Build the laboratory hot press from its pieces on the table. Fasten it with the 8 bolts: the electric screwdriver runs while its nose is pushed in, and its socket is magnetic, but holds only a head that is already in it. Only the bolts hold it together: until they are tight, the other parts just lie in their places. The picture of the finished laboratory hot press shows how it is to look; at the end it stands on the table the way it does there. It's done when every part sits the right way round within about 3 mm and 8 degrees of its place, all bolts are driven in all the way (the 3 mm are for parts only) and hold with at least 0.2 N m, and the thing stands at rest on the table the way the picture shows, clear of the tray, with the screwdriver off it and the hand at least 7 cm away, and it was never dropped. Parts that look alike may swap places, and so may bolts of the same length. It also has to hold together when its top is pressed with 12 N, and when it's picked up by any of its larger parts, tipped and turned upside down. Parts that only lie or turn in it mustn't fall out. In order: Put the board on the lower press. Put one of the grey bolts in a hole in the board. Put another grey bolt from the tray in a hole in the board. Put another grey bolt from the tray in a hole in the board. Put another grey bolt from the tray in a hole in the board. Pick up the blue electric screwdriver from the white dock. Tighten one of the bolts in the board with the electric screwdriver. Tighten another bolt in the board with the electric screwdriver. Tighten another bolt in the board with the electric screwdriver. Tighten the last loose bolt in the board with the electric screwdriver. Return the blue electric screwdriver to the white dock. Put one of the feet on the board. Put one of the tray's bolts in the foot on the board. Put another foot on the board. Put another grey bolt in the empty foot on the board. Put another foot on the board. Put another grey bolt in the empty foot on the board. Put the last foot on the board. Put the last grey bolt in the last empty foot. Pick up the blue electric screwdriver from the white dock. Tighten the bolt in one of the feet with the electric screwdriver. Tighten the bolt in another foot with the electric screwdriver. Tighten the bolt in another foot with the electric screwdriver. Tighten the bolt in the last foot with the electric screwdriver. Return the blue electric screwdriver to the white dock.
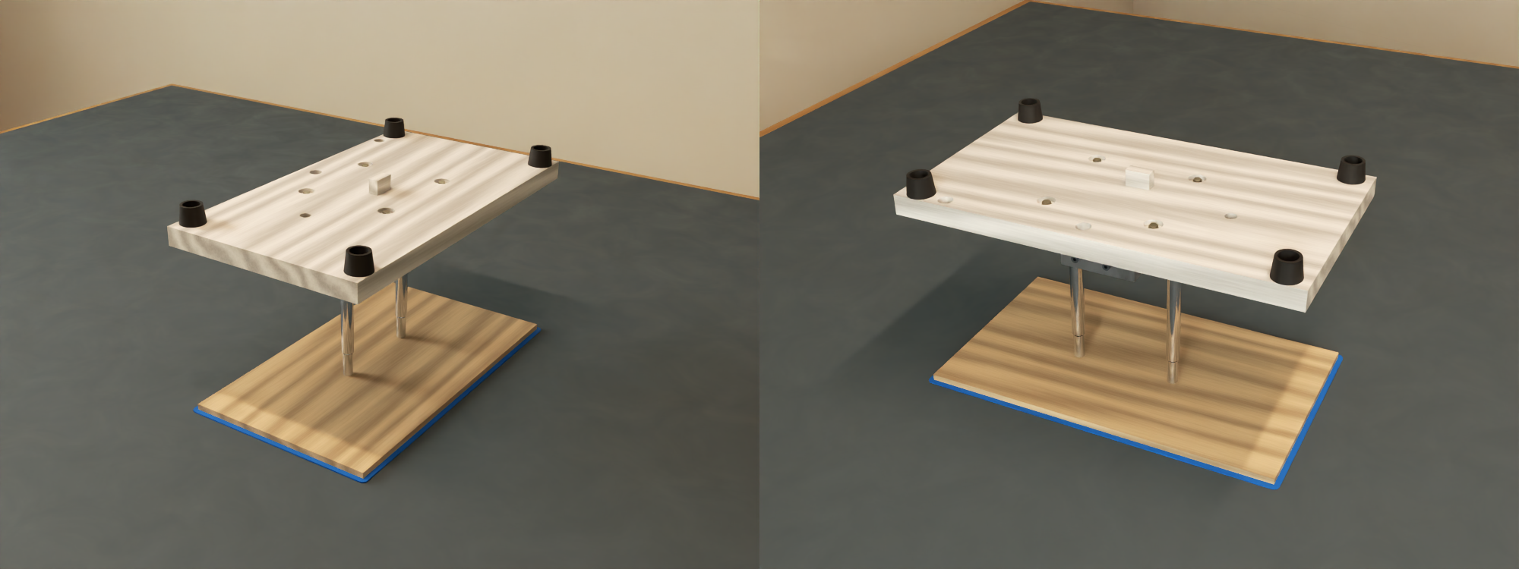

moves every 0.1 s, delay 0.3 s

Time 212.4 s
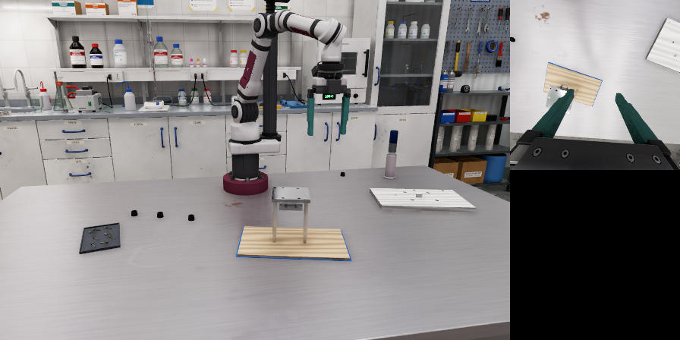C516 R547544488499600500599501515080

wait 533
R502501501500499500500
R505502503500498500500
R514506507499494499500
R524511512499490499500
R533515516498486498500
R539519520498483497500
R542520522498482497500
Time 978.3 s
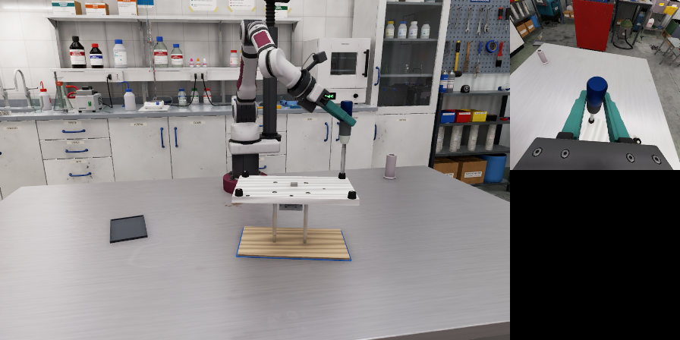C516 R560534478579557522526501404030

R500502499
hold
R500502500
hold
R500503500
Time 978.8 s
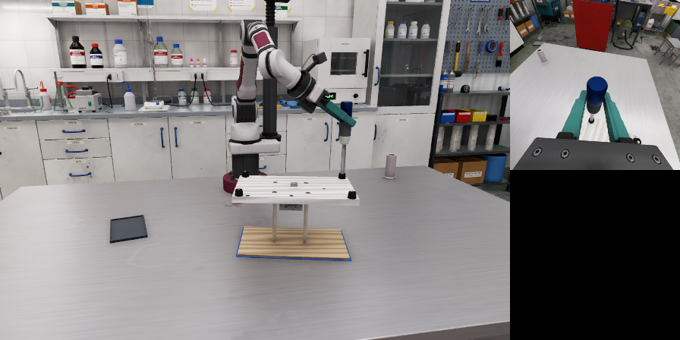C516 R560535478579557522526501404030

hold
hold
R500503500
hold
hold
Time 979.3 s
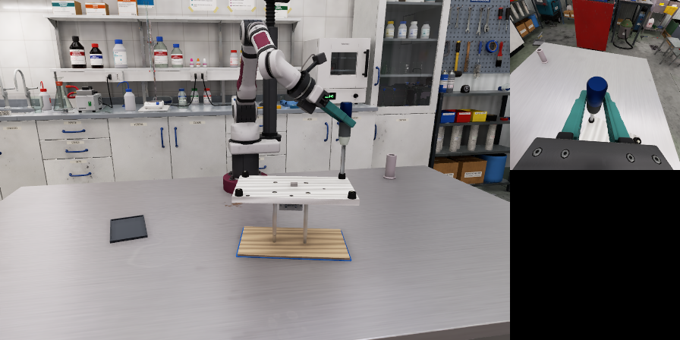C516 R560535478579557522526501404030

hold
R501503500
hold
R500503500
hold
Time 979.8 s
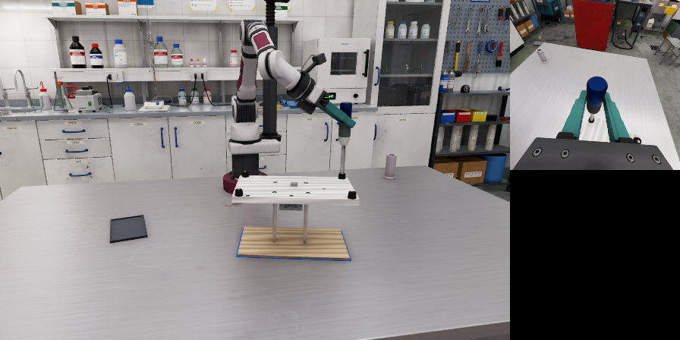C516 R560535478579557522526501404030

hold
hold
R500503500
hold
hold
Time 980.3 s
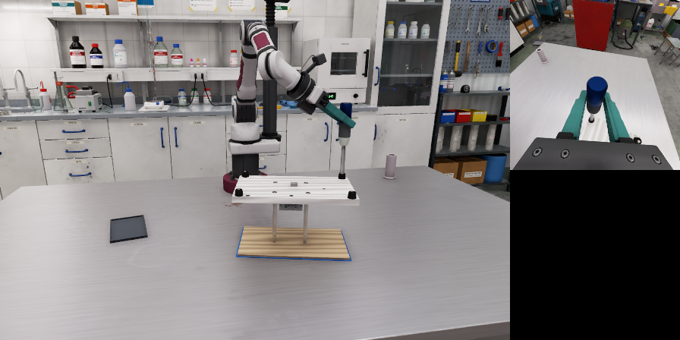C516 R560536478579557522526501404030

R501503500
hold
hold
R500503500
hold
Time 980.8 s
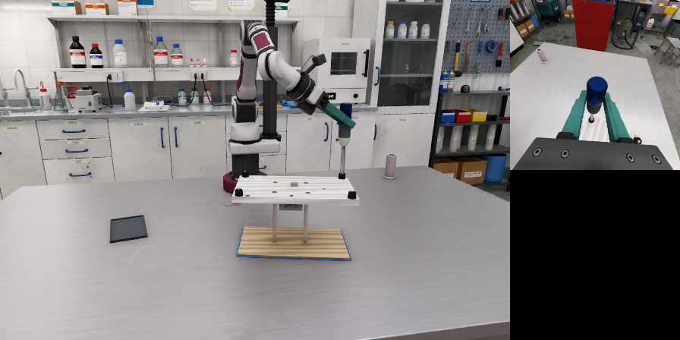C516 R560536478579557522526501404030

hold
hold
R501503500
hold
R500503500
